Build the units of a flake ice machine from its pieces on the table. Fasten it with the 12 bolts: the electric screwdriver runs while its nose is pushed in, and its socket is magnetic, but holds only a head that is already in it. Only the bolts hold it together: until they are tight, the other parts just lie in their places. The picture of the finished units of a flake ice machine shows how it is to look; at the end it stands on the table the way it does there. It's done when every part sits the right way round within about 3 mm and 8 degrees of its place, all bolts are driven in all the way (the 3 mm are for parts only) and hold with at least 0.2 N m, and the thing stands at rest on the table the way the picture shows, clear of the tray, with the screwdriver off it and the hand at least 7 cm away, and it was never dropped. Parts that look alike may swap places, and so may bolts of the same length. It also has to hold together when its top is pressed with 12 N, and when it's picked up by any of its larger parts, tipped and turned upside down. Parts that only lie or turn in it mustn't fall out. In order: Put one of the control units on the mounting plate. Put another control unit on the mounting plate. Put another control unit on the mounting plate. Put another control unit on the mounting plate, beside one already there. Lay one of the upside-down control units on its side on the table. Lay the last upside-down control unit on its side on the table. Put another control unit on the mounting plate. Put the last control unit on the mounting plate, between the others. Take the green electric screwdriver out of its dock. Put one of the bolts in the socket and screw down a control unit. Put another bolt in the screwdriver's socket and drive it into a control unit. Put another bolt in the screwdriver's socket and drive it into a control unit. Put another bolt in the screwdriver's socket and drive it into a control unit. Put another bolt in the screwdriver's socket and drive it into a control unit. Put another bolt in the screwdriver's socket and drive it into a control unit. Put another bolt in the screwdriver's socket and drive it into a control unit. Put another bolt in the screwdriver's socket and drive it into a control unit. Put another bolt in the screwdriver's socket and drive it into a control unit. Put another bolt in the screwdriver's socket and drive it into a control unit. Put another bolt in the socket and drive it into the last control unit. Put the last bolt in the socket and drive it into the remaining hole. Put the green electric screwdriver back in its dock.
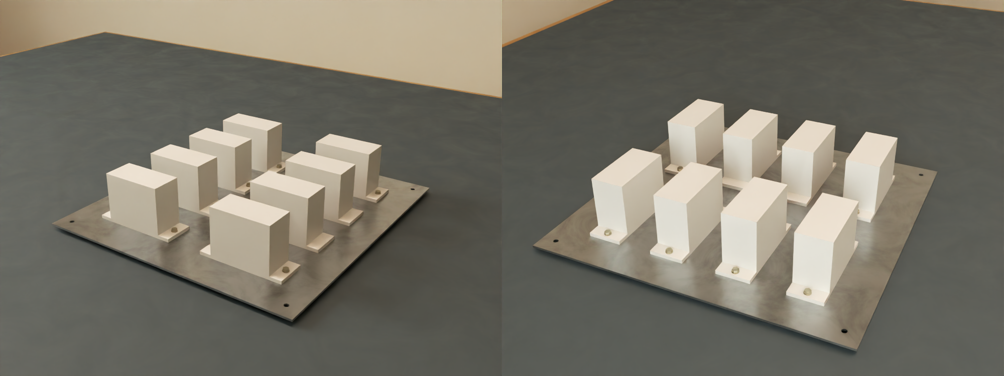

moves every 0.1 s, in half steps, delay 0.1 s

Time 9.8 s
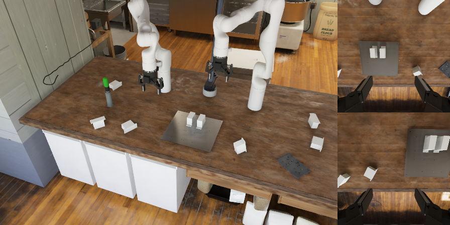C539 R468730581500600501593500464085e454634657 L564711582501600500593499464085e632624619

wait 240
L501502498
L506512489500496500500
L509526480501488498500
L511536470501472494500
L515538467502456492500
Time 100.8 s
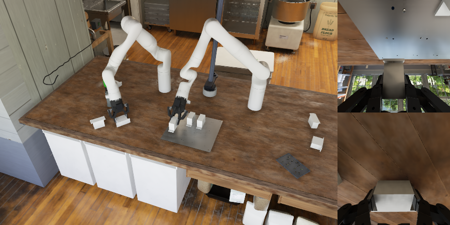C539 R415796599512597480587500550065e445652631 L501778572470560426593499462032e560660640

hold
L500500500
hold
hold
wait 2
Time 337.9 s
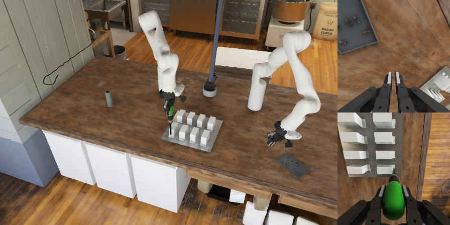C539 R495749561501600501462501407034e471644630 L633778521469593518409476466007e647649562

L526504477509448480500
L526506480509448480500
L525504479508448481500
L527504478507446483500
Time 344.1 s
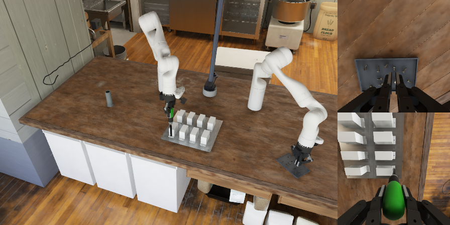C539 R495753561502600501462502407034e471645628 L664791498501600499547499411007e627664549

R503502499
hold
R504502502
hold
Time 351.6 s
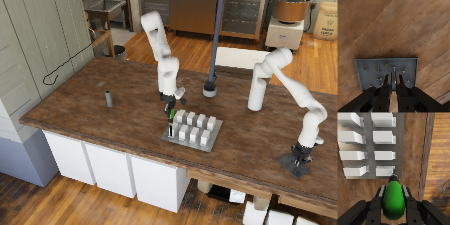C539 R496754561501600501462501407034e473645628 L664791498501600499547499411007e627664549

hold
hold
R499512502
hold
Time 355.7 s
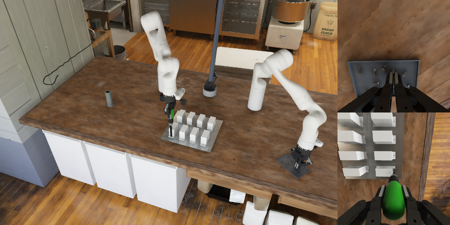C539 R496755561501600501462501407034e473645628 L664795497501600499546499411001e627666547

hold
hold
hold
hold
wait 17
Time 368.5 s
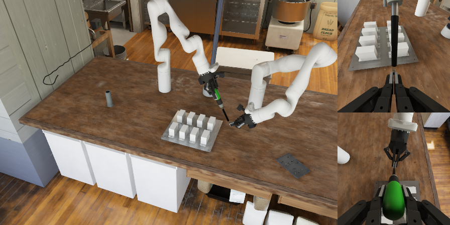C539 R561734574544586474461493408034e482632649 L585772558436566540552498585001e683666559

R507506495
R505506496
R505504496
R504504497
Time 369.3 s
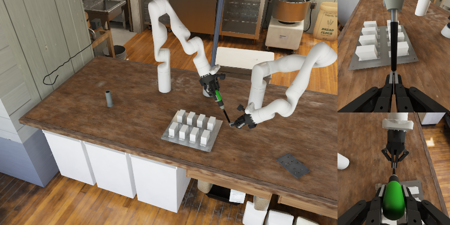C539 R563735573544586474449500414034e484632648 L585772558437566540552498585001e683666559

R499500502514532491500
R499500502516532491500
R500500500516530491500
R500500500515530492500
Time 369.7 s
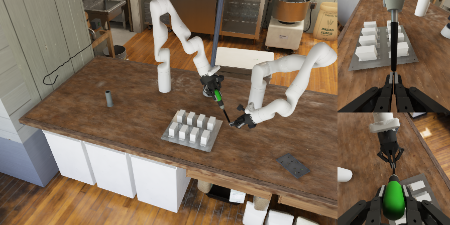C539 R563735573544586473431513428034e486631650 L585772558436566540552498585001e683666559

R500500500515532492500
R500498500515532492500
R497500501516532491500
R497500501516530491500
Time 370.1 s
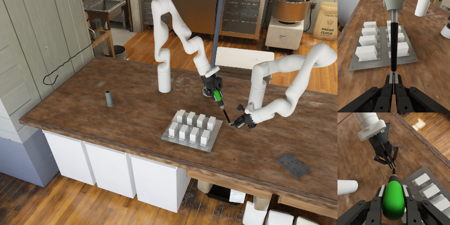C539 R564735573544586473418525448034e488631651 L585772558436566540552499585001e683666559

R500498500515530492500
R502498501515530492500
R500498500515532492500
R500500500515532492500
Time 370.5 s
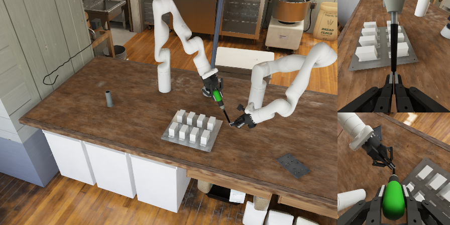C539 R564735573543586473411536471034e490631652 L585772558436566540552498585001e683666559

R503500499515530492500
R501500498516530491500
R501502498516532491500
R502502501515532492500
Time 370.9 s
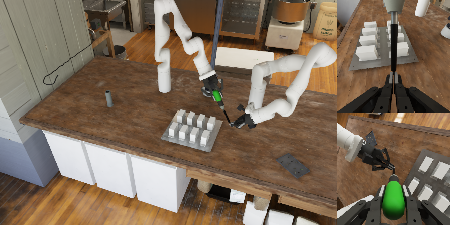C539 R565735572543586473410544496034e492631652 L585772557436566540552498585001e683666559

R502500501515530492500
R500500500516530491500
R500500500516532491500
R502500501515530492500
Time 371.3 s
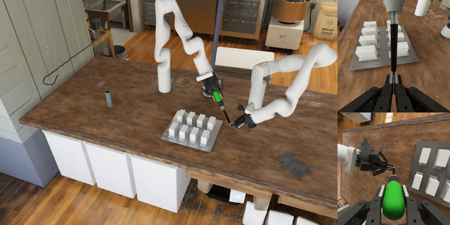C539 R565734572542586473415548521034e494630653 L585772558436566540552498585001e683666559

R500500500512520495500
R500500500505508498500
hold
hold
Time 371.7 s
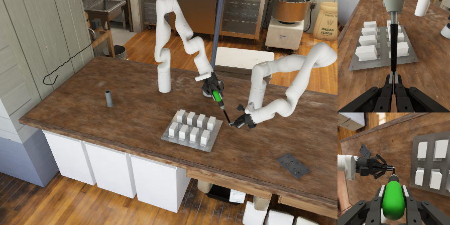C539 R565734572542586472419549531034e494630654 L585772558436566540552498585001e683666559

hold
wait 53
L500500500499500502514
L500500500499500502505
L500500500500500500500
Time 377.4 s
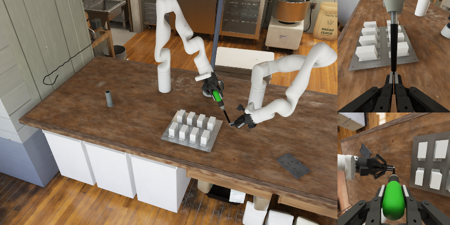C539 R565735572542587473418549531034e495630653 L585772558436566540552499585018e684666559

hold
hold
R492488502 L510500494
R482478504 L524502485
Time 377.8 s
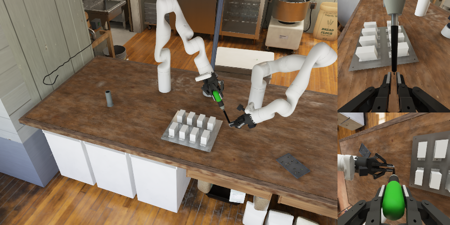C539 R565734572542587473418549531034e494630654 L585772558436566540552499585011e684666559

R460478508497492505500 L544504469
R438490510496480512500 L557504456501500498500
R429498510492466519500 L568506441499498493500
R434498508490454524500 L571510434498496487500
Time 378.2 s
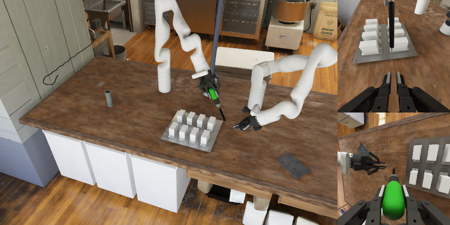C539 R555732574539589475413544522034e490629657 L595772550437567540552499585011e688667560

R441498509489448528500 L573512428497494480500
R441500509489446528500 L571512427496490473503
R441500509493446526500 L569508426495488468500
R443498508494446524500 L570508424493486467500
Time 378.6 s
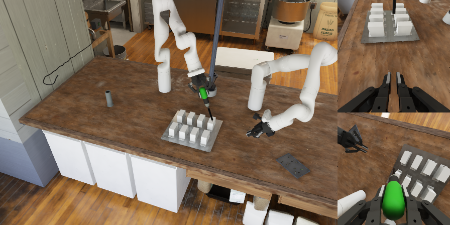C539 R542732576529594481405527485034e488629657 L610775536445576534546493588014e684664561

R444500507497448523500 L571508427491486466495
R446500508497448523500 L573510430491486466500
R446500508499448522500 L574508433489484465500
R444500507500448521500 L578510435488484467500
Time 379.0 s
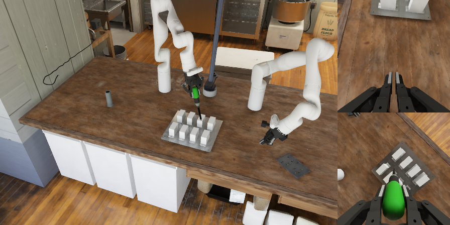C539 R530732578519597488415510449034e486629655 L625777521462589525534489593007e676659561

R443502508503448520500 L579508438487484468500
R445502509504448518500 L581510441488484471500
R446500508505448516500 L582506444486484470500
R443498506506452514500 L583508447486484470500
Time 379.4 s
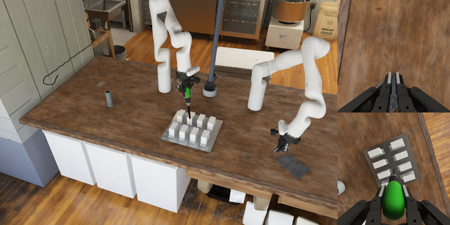C539 R518732580509600495439501421034e483631652 L641779508479597514521491597007e670657561

R442504507505462512500 L585506448485484472500
R442516507504472509500 L587510451488486476500
R459532505503484504500 L580514456489490483500
R481548501 L570522462492494489500
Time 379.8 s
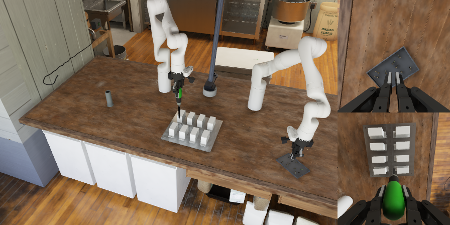C539 R505735582502600500461501408034e480631651 L659780498496600504509496600007e668657559

R495554497 L553532472495496493500
R496556498 L536540483
R498544499 L518538492
R500530500 L511530497
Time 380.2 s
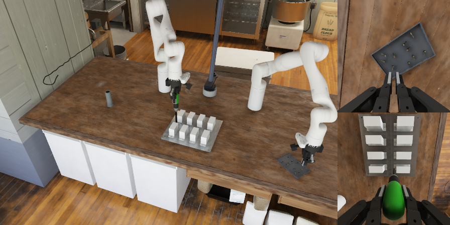C539 R504746581502600500462501407034e480633646 L668787492500600501507499600007e671662555

R501514498 L503516499
hold
hold
hold
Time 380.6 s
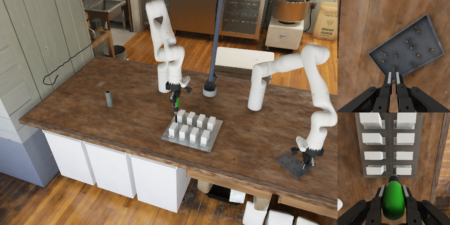C539 R504749581502600500462501407034e480634646 L669790492500600501506499600007e671663555

hold
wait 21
R498502499
R497506496
R497508496
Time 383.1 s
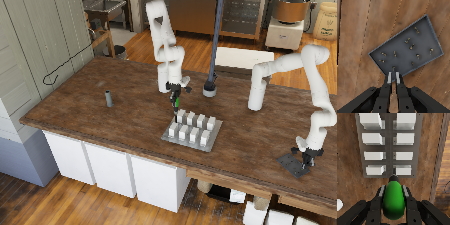C539 R503750581502600500462501407034e480634645 L669790492500600501507499600007e671663555

R498508499
R500506500
R500506500
hold
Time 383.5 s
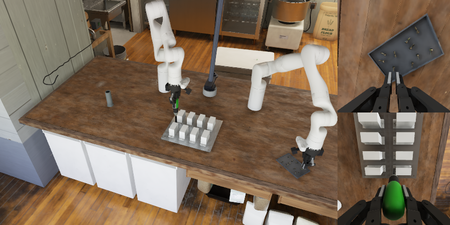C539 R503751581502600500462501408034e480634644 L669790492500600501507499600007e671663555

hold
R501496498
R503498499
R502500501
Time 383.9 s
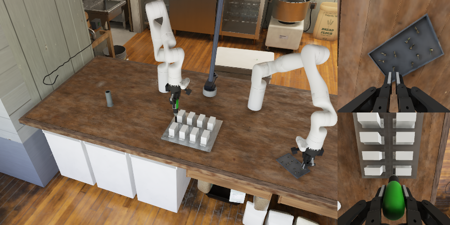C539 R503752580502600500462501408034e480634644 L669790492500600501507499600007e671663555

R501502503
R499500502500500500500
R497500501
R496502500
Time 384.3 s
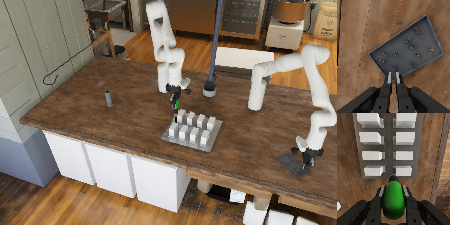C539 R503752581502600500462500407034e480634644 L669790492500600501507499600007e671663555

hold
R498502499
R499502497
R502502496
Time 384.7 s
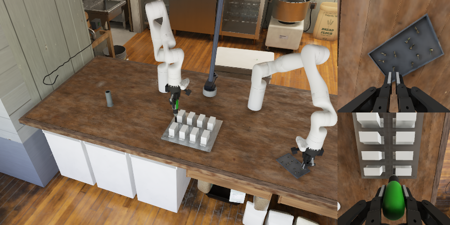C539 R503753580502600500462501408034e479635644 L669790492500600501507499600007e671663555

R504502497
R504502500
R503502504
R500500504
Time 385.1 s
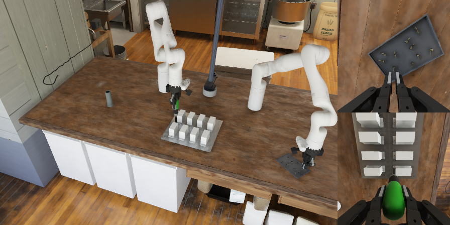C539 R504753580501600500462500408034e480635643 L669790492500600501507499600007e671663555

R500500504
R498500504
R496500503
R494500499
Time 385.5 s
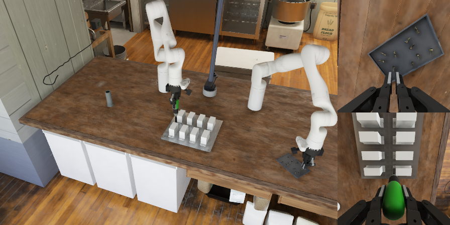C539 R503753581502600499462500407034e480634645 L669790492500600501506499600007e671663555

R495500497
R498500495
R500500496
R504500497
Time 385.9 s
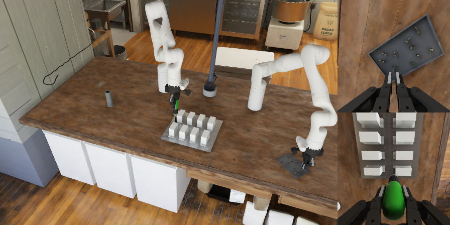C539 R503753580502600500462501408034e479635643 L669790492500600501507499600007e671663555

R505500498
R504500500
R499500502
hold
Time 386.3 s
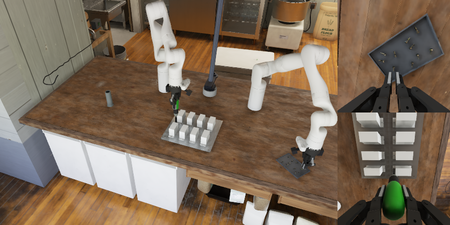C539 R503753580501600500462501407034e480635643 L669790492500600501507499600007e671663555

hold
hold
hold
Re490502497
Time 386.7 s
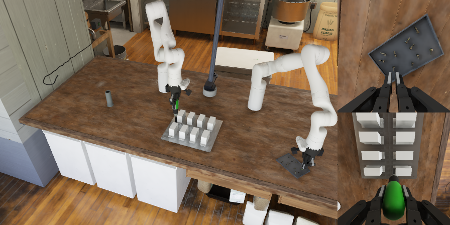C539 R503753580502600500462501407034e480635644 L669790492500600501507499600007e671663555

hold
hold
hold
hold
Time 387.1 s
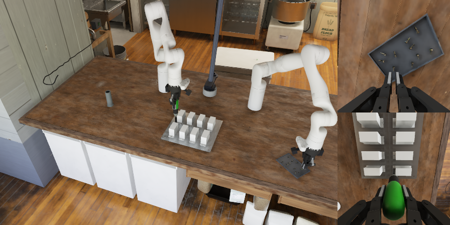C539 R503753580502600500462501408034e478635643 L669790492500600501507499600007e671663555

hold
hold
hold
hold
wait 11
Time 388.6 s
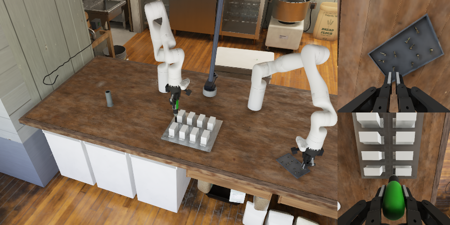C539 R503753580502600500462501408034e478635643 L669790492500600501507499600007e671663555

hold
hold
R499504502
R499506502
hold
R500506500
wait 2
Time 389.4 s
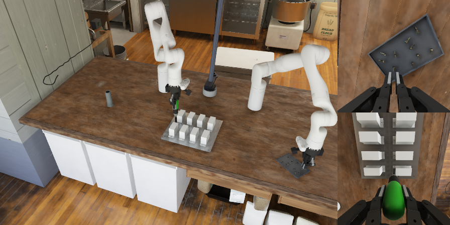C539 R503753580502600500462501408034e478635643 L669790492500600501507499600007e671663555

hold
R499508502
hold
R499510502
hold
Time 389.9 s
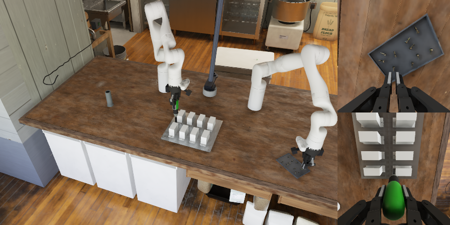C539 R503753581502600500462500407034e478635643 L669790492500600501507499600007e671663555

hold
R500510500
hold
hold
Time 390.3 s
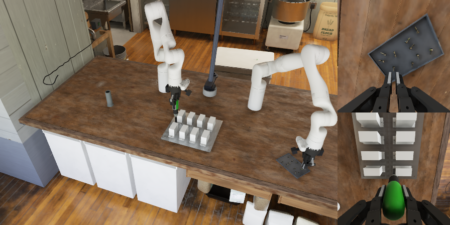C539 R503753580502600500462501408034e478635643 L669790492500600501507499600007e671663555

R499510502
hold
hold
hold
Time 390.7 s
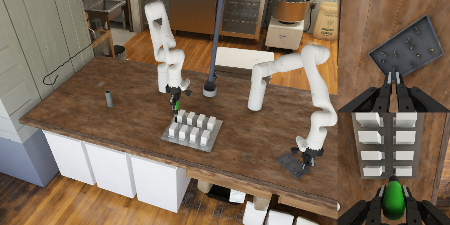C539 R503754580502600500462501407034e478635643 L669790492500600501506499600007e671663555

hold
R499510502
hold
hold
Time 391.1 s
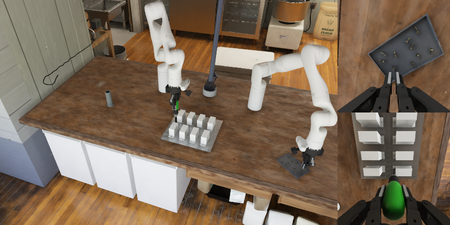C539 R503754580502600500462501407034e478635643 L669790492500600501507499600007e671663555

hold
R499510502
hold
hold
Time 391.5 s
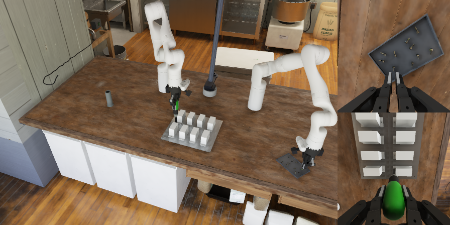C539 R503754580502600500462501407034e478635643 L669790492500600501507499600007e671663555

R499510502
hold
hold
R499512502
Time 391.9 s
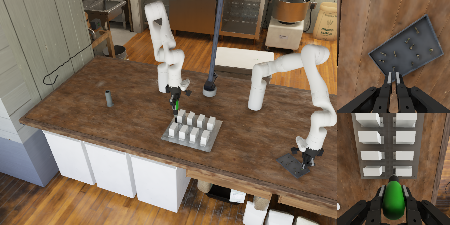C539 R503754580502600500462501407034e478635643 L669790492500600501507499600007e671663555

hold
hold
hold
hold
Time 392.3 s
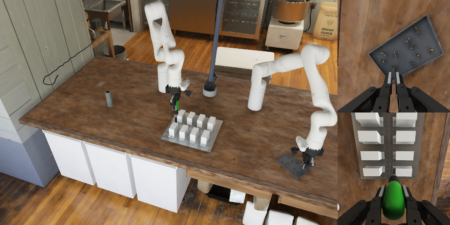C539 R503754580502600500462501407034e478635643 L669790492500600501507499600007e671663555

hold
hold
hold
R499512502
